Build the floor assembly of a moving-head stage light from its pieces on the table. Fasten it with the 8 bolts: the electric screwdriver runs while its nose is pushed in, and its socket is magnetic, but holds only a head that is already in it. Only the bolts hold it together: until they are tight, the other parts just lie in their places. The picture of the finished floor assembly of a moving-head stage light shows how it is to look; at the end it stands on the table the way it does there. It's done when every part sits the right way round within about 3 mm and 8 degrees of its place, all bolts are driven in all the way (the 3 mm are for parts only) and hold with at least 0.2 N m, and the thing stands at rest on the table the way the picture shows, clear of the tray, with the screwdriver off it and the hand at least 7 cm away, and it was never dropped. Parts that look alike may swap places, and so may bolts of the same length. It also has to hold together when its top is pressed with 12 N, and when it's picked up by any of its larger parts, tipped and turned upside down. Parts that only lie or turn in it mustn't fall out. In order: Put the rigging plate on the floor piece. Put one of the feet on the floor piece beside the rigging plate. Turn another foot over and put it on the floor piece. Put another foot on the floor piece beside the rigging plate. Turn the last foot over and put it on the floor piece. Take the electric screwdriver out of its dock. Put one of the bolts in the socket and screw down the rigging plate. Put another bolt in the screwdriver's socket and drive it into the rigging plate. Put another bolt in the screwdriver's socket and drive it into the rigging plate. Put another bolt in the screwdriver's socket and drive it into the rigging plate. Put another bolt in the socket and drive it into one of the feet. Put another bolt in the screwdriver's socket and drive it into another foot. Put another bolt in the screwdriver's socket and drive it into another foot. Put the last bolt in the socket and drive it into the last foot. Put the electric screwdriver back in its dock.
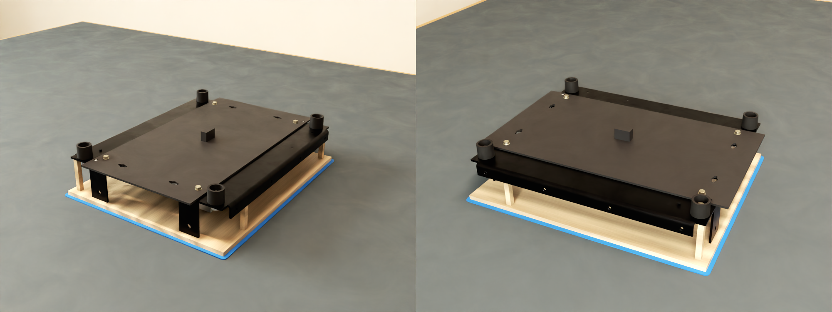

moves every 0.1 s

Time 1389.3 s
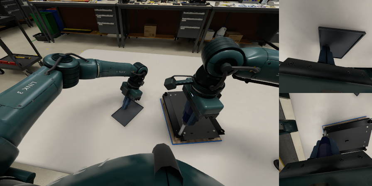C545 R538582302500600500492500600029e610534280 L478623344463587467566500425002e442548322 E510545

hold
hold
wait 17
R501501500 L500499501500500498500
R501495500 L501494500500501496500
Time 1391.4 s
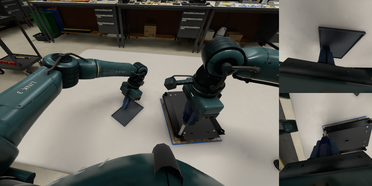C545 R538582302500600500492500600029e610534280 L478623344463587467566499425002e441548322 E510545

R500490500500502500500 L506490495499504489500
R500485501500504499500 L512490489498507480500
R496478504500510499500 L516492487499510475500
R491474509500518500500 L519493486500510473500
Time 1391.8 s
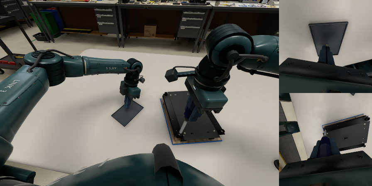C546 R538575303500600500500500600029e609530280 L483619340484594468555482419002e430546321 E510545

R488473512500525500500 L522493486501511473500
R485476512500528500500 L524492488503511473500
R484480513501529500500 L525490489505511472500
R484483513501529500500 L523489489506510473500
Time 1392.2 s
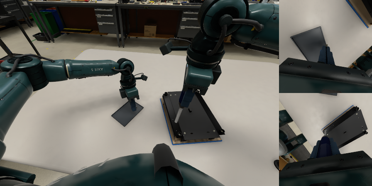C546 R532565309500600500540500592029e602523285 L493615335519594472529468410002e417549317 E510545

R483486515500529500500e482484508 L522486490508510474500
R482488517500530500500 L523482491510510474500
R481488519501530500500 L522480491511509474500
R479488520501529500500 L520478490512509475500e479507487
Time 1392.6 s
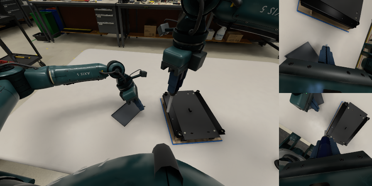C546 R526559315501600500573500569029e593516289 L502608331547586479506473404002e406553312 E510545

R477492521500527500500 L519478489513508476500
R476496521500524500500 L519478489513506478500
R483503515501516500500 L515486491510504483500
R493509506501507500500 L510495494508503488500
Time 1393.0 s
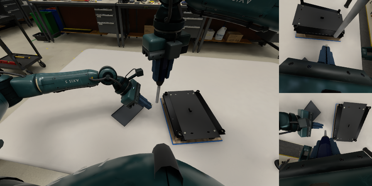C546 R515557324501600500594499534029e582514293 L511598326574566488489495401002e400556307 E510545

R500509501 L506500497505502493500
hold
hold
hold
hold
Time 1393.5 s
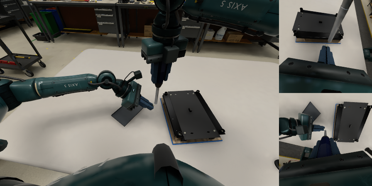C546 R515559325501600500594499533029e582515293 L513598325578562490487501401002e399558306 E510545

hold
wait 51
R497501501
R494503503
R495506503
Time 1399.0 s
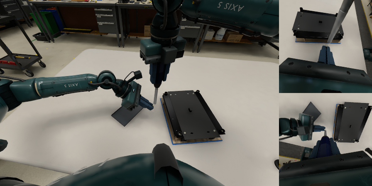C546 R514560325501600500594499533029e581515294 L512598325578562490487500401002e399558306 E510545

R497507502
R499506501500500501500 L500499500
R500504500
R500502500
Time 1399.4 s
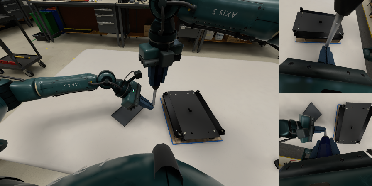C546 R513563326500600500594500533029e581517294 L513598325578562490487500401002e399558306 E510545

R499501500
hold
R500500499
hold
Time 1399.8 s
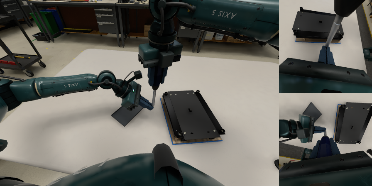C546 R513563326500600500594500533029e581517295 L512598325577563490487500401002e399558306 E510545

R501500500
R500501501500510500500
R499501501500523500500
R499501500500530499500
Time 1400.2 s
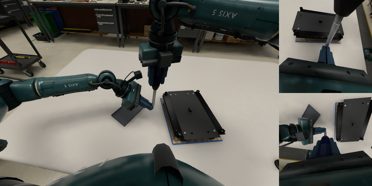C546 R513563326500600500597500523029e580516294 L512598325577563490487500401002e399558306 E510545

R499501498500532500500
R500501499500529500500
R502500500500524500500
R501501500499505500500
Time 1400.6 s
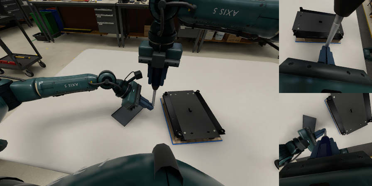C546 R513563325500600500596500474029e581514294 L513598325577563490487500401002e399558306 E510545

R500502500500480500500
R499502500500467499500
R499501500500463500500
R500501500500463500500
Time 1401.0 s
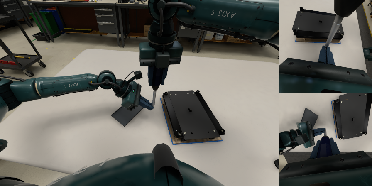C546 R513563325501600500600499506029e580516294 L512598325577563490487500401002e399558306 E510545

R501501500500463500500
R500501500500463500500
R500501500500465500500e501503501
R500502500500468501500
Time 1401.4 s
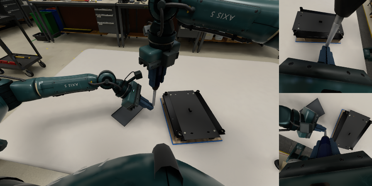C546 R513563326501600500579499562029e580518295 L512598325577563490487500401002e399558306 E510545

R500502500500469501500
hold
R499501501500502500500
R499501501500508500500
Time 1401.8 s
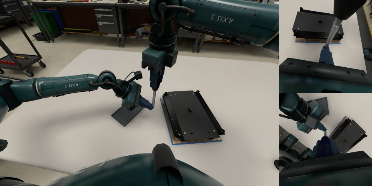C546 R513564326500600500562499578029e580520295 L513599325577563490487500401000e399558306 E510545

R499500500
hold
R499499500500500500500
hold
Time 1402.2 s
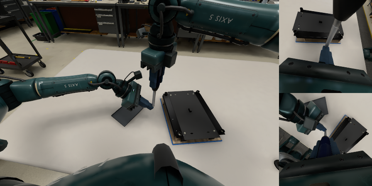C546 R513565326501600500565500576029e580520296 L512598325578562490487500401000e399558306 E510545

hold
hold
hold
hold
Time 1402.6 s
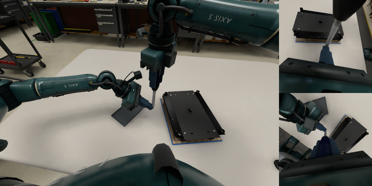C546 R513565326501600500565500576029e580520296 L512598325578562490487500401000e399558306 E510545

hold
hold
hold
hold
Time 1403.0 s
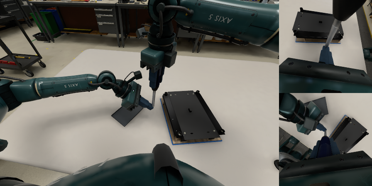C546 R513565326501600500565500576029e580520296 L512598325578562490487500401000e399558306 E510545

hold
hold
hold
hold
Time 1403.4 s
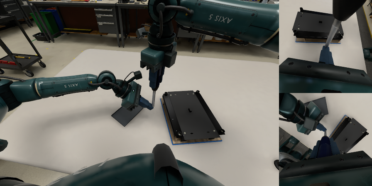C546 R513565326501600500565500576029e580520296 L512598325578562490487500401000e399558306 E510545

hold
hold
hold
hold
